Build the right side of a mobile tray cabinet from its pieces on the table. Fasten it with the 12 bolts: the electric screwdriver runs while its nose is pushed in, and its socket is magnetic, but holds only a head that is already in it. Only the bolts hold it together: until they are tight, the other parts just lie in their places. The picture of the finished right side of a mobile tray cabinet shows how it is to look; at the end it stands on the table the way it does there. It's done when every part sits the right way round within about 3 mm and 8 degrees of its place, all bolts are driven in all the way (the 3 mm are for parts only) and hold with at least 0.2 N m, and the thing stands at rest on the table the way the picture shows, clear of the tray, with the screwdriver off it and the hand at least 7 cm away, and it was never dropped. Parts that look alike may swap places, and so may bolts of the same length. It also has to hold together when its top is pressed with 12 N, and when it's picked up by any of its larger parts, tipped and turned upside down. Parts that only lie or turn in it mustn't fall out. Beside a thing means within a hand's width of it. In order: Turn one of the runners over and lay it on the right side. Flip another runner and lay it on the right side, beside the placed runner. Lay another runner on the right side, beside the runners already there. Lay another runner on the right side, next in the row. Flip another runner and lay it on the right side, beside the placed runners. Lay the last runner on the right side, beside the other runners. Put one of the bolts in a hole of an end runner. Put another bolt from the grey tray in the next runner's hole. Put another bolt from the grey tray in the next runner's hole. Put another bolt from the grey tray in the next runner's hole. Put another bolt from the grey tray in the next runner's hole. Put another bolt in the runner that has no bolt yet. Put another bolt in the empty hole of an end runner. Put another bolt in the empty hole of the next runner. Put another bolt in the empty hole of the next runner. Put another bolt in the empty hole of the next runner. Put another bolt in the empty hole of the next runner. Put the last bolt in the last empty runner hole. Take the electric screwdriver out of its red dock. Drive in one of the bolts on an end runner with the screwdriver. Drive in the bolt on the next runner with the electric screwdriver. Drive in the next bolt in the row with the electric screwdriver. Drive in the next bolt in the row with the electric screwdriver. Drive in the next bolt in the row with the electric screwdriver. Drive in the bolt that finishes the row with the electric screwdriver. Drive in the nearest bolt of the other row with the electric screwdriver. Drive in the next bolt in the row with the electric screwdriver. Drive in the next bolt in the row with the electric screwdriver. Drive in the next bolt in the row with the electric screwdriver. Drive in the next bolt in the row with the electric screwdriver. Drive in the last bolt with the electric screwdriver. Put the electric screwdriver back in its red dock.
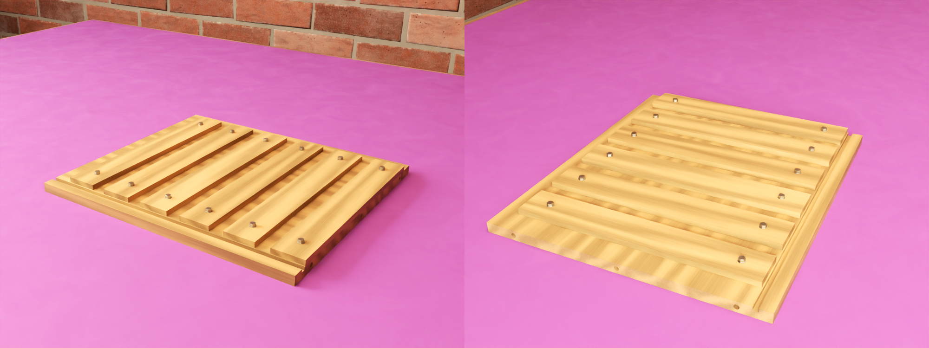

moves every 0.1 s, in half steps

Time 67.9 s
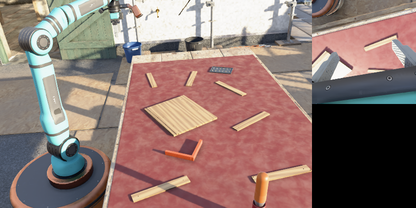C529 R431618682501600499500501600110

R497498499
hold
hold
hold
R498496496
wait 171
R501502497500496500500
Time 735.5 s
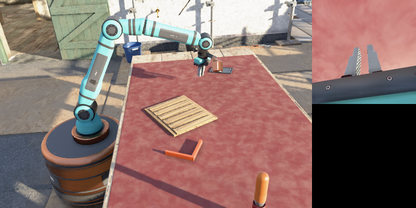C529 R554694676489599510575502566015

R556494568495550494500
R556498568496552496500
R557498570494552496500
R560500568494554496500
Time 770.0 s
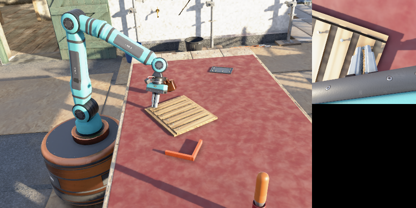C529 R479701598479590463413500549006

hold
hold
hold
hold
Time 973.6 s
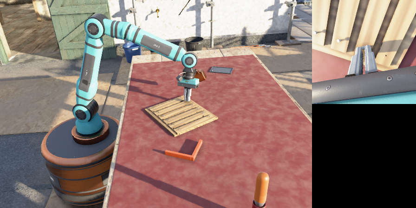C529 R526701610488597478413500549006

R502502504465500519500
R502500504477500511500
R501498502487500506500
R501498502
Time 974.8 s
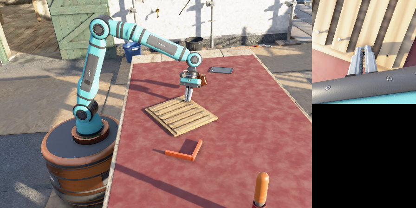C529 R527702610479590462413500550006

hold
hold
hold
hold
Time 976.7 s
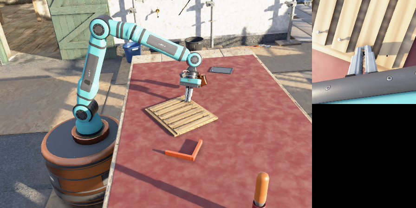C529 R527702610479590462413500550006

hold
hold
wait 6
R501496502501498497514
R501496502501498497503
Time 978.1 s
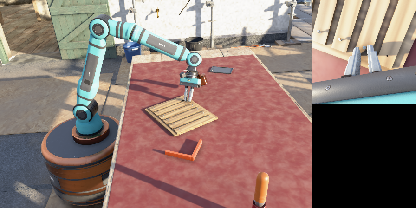C529 R527702610479590463413500549016

R501474506
R503462510
R504456512
R503462510
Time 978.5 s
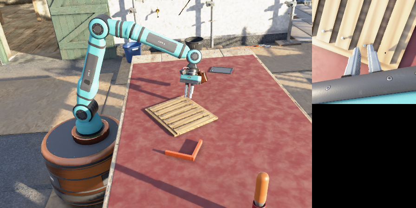C529 R528697611479590462413500549016

R501472506
hold
hold
hold
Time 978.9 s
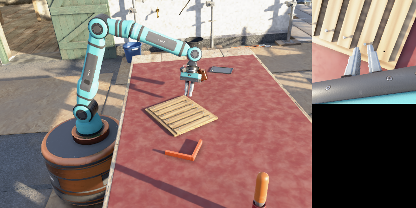C529 R528694611479590463413500549016

hold
hold
hold
hold
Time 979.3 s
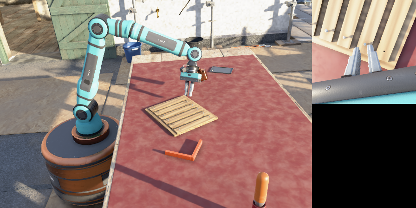C529 R528694611479590462413500549016

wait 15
R499498503
R501496511502506499500
R503496521502514499500
R511494535503526496500
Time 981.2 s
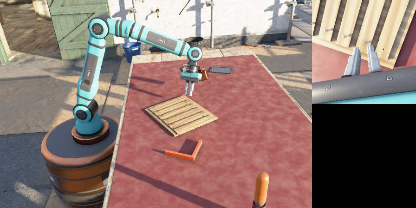C529 R528694613478591464415500553016

R519494547503536496500
R525494555504544496500
R526492561504550496500
R526492565506552495500
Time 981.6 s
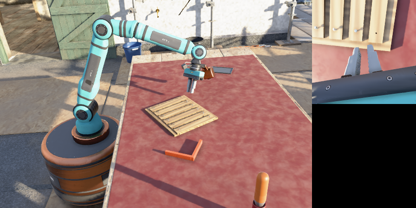C529 R532694621473592471430501571016

R525492568506552495500
R525494568505552493500
R528498566504552494500
R530496565504552494500
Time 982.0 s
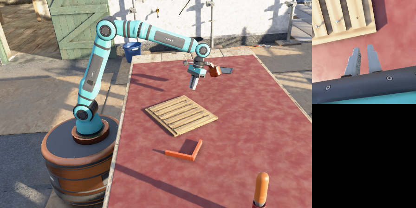C529 R536693630470593481449502586016

R531496567504552494500
R531496567504552494500
R531496567503552492503
R530496565503552492500
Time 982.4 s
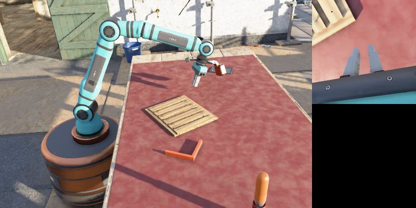C529 R541693642470595492479502598019

R529496564501552493496
R528496562501552493500
R528498562501550493500
R527498560501550493500
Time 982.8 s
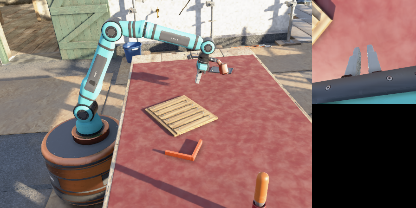C529 R546693651473596500507502600015

R527500560499550494500
R527496560498550492500
R529494559498548492500
R528494562498548492500
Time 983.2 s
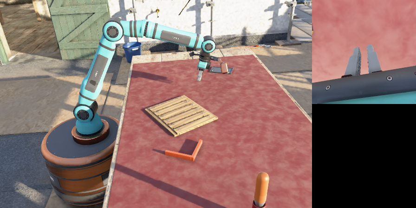C529 R550693659477597505530502595015

R531496563498550492500
R531498563496550493500
R533498562496550493500
R532500560497550495500
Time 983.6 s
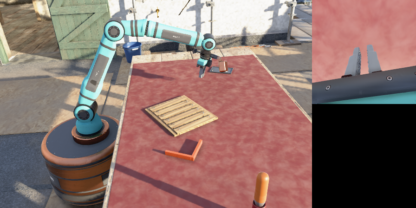C529 R555693670484598509557501582015

R531500558497550495500
R528500557496550496500
R528500557496548496500
R528498557496548496500
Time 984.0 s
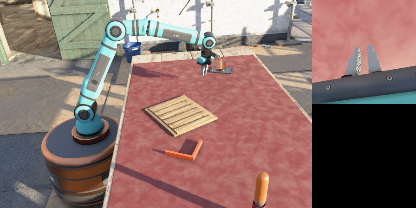C529 R560693679489599511577501564015

R530498557495550494500
R529496559494550496500
R530498561494552496500
R532498560494552496500
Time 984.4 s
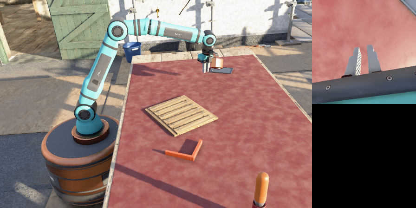C529 R564693687494599510590501544015

R532502560494552496500
R532502560492552497500
R530504561493552499500
R530508561493552499500
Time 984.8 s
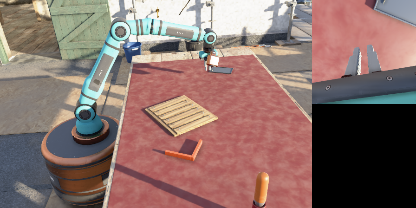C529 R570694698499600507599500513015

R529508559493550499500
R528506557493548499500
R528504553494548501500
R528506553494548501500
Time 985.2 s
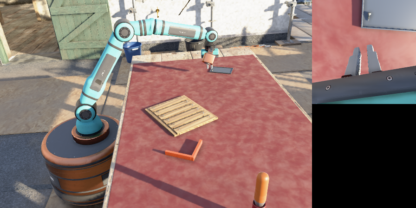C529 R574696707501600503599500486015

R527510551494548501500
R525512550494548501500
R522516545496542500500
R516514532496532502500
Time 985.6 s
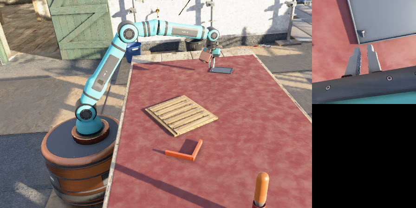C529 R578698714501600499593499464015

R510510520
hold
R502502504500504500500
hold
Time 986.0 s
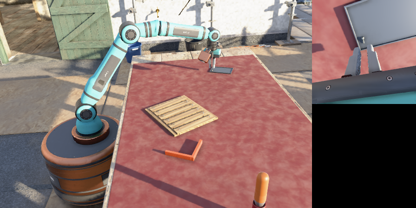C529 R579699717500600498590499457015

R498496501
hold
hold
hold
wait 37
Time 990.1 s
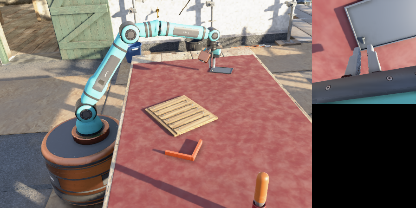C529 R579699717500600498590499456015

R501500502500500500503
R504508507500502500500
R509516513500504500494
R510524520
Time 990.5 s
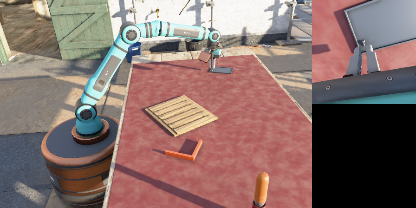C529 R580701719500600498589499455012

R510526520502504499500
R507522514
R504516507
R501508502
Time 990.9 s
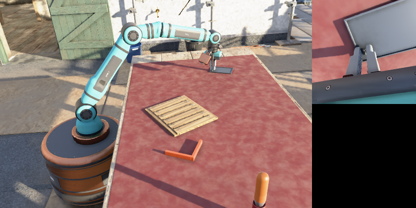C529 R582705721500600499589499454012

R501504497
R503500496
R506498495
R508498494
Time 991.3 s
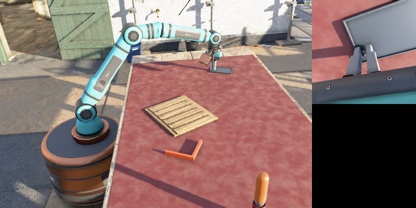C529 R582705721500600499589499454012

hold
hold
hold
R499500498
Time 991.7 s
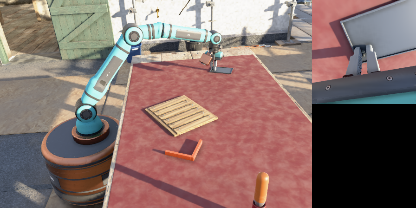C529 R583705721500600499589499454012

hold
R499502498
hold
R499500498
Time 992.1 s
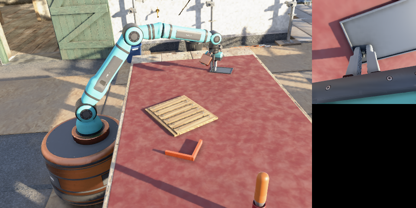C529 R583706721500600499589499454012

hold
hold
R497498499500500500489
hold
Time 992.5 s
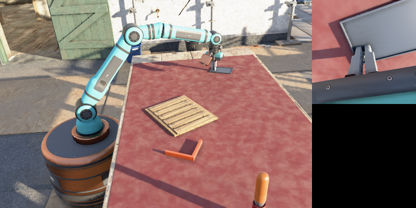C529 R583706721500600499589499454006

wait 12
R499496498
R499490498
R500484496
R499476489
R499474485
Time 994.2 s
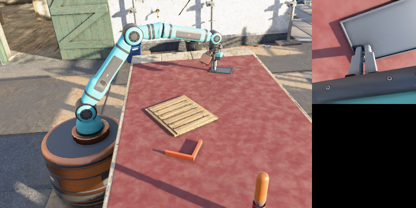C529 R583705720500600499589499454006

R499478485
R500484487
R500490491
R499494494500492500500
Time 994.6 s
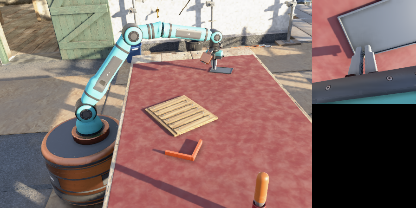C529 R583702718500600499589499454006

R498494496500472500500
R497496499500444500500
R497496499500414500500
R497496499499390498500
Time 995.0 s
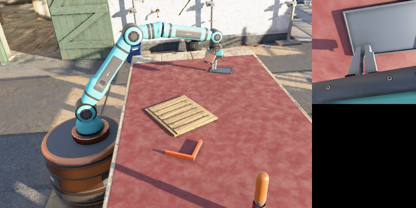C529 R583702718500600499597500476006

R499496498499378498500
R499496498501372497500
R499498498502370499500
R498498496500368500500
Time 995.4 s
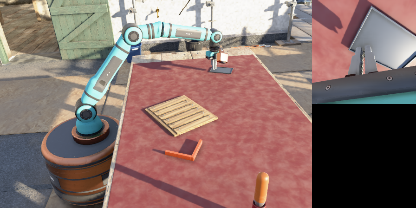C529 R583702718500600499591500542006

R496498497500368500500
R497496499500368500500
R497496499502368499500
R499496498502368499500
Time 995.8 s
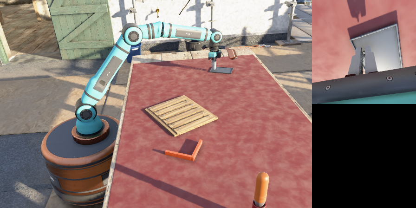C529 R584702718500600498541502591006

R499496498502368499500
R499496498502368499500
R500496500502368499500
R499496498502368499500
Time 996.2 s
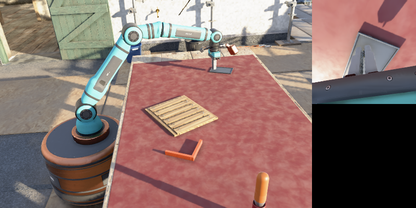C529 R584702718500600498480502598006

R499496498500368500500
R499496498500378500500
R499498498500396500500
R499498498500424500500
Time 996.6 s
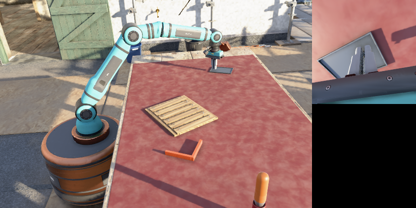C529 R584702718501600498418502557006

R499498498501454502500
R499502498
R499510498
R499516498
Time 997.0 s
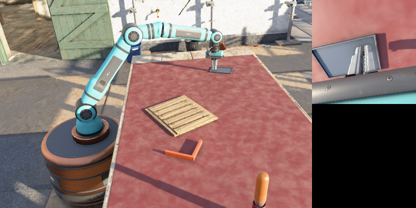C529 R584703718500600499408501540006

R499518498
R499516498
R497512499
hold
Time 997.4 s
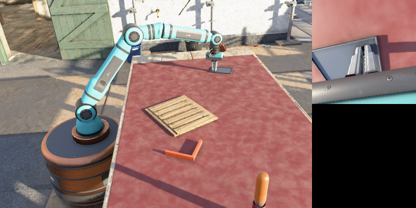C529 R584706718500600499408501539006

hold
R497500499500500500514
R497500499500500500504
R497500499500500500494
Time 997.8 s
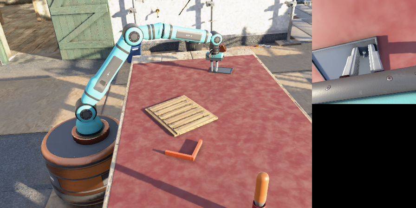C529 R584706718500600499408501539011

hold
R500494500502500499500
R501484502504500498500
R504474507511500495500
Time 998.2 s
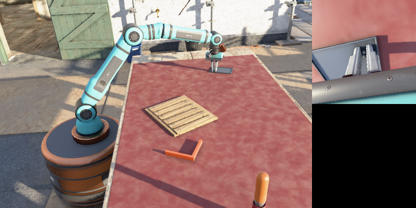C529 R584706718500600499408501539012

R505462515522500489504
R507460519529500486500
R504464518529500486500
R504474513522500489500
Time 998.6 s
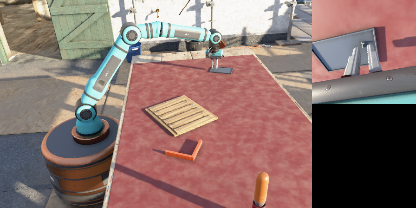C529 R585701720505599509408501539016

R502484508514500493500
R500490504
R499494503504500500503
hold
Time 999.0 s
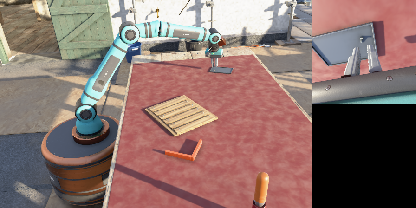C529 R586699722509598517408501539016

hold
R499496498502500499495
hold
hold
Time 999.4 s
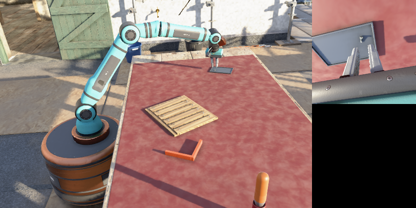C529 R586699722508598518408501539019

R497496499500500500505
hold
hold
hold
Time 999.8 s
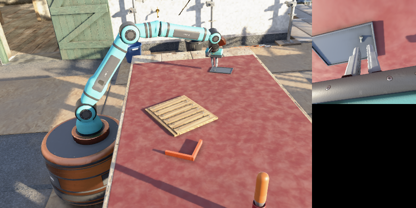C529 R586699722508598518408501539014

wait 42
R498498496502504499500
R498498496505508497503
R497498495513514494500
R498496492519522488495
